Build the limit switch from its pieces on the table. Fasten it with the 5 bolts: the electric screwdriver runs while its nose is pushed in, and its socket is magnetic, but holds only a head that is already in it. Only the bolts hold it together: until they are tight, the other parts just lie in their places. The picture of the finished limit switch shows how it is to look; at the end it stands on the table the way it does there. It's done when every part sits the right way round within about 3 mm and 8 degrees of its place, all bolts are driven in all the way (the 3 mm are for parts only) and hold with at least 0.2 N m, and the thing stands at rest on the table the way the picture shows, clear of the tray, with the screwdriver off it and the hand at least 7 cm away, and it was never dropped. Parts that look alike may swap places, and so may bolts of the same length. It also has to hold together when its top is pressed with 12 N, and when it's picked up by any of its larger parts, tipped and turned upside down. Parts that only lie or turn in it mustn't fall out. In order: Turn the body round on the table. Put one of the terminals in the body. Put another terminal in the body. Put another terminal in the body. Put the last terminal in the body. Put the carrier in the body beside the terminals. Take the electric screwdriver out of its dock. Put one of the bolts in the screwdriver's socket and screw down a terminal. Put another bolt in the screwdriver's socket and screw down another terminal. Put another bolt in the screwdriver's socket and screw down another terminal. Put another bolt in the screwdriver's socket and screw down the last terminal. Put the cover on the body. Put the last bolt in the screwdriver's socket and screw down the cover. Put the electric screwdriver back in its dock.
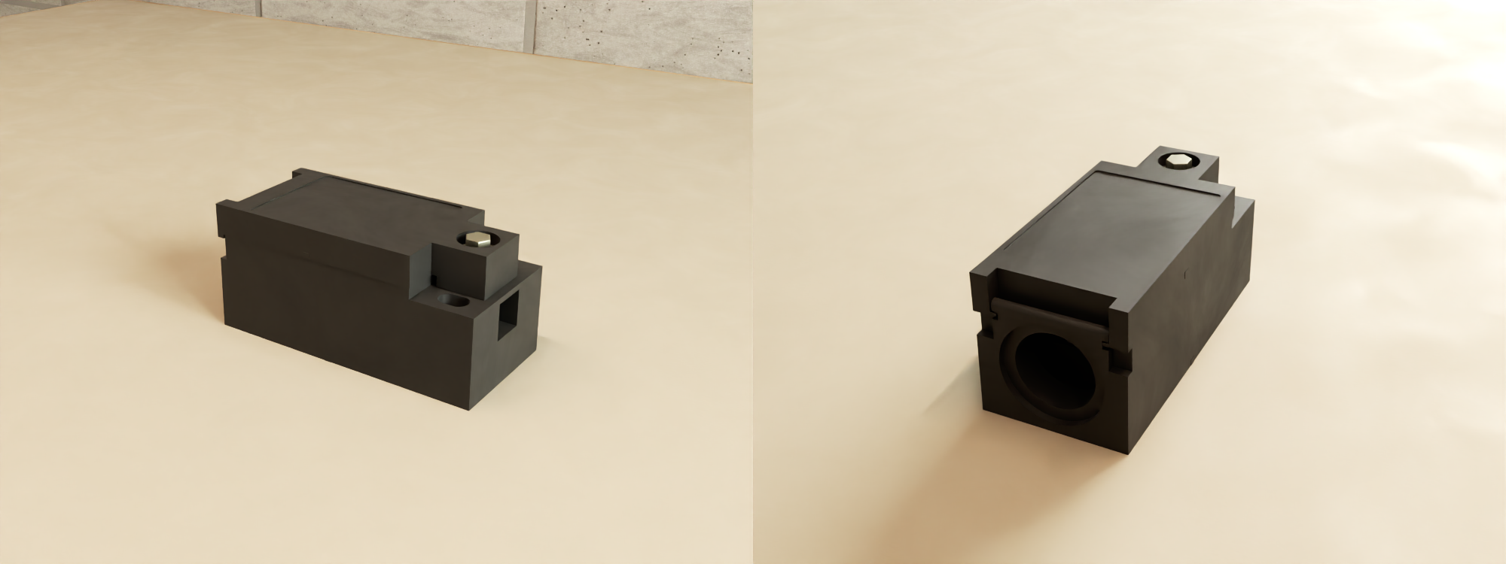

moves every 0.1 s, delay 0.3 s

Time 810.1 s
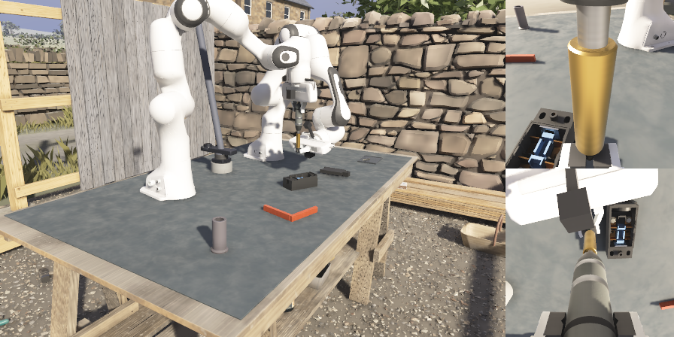C515 R547549649503600499548498412030e439459608 L548590648427519435434501575005e552470717

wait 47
L501499500500500501519
R500500500 L501498500
R500499500 L501498500500500500500
hold
R500498500
R500496500
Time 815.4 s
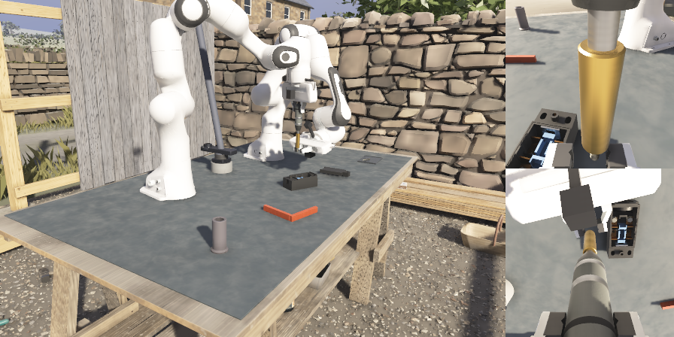C515 R547549649502600499548498412030e440459608 L548589648427519435434500575024e553470717

R500492499 L500500501
R500487498 L503500503
R499486495 L507500505
R498491488 L514500508500500499500
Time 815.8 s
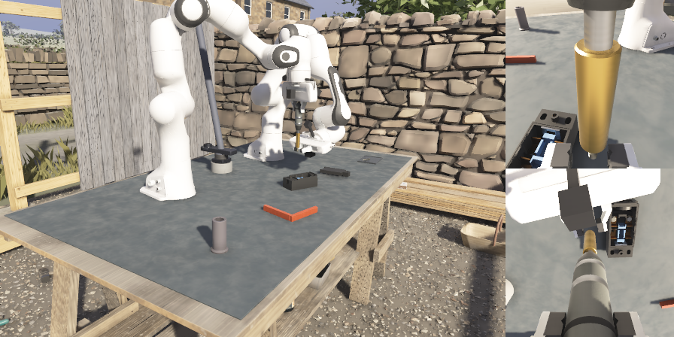C515 R547548648502600499548498412030e439459608 L548589648427519435434501575024e552470718

R498500478 L521503508501502498540
R501511467 L529511501503504496540
R505520461 L530520492505506494540
R509529461 L526528481507509491540
